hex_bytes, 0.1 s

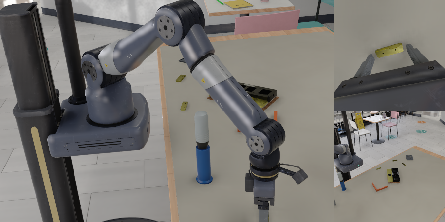R 183 740 874, 0 100 0, -20 0 -98, 84. Base. Camera 763, -4 44 90, 100 8 0

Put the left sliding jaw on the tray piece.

80180A8188008008003CD800800800
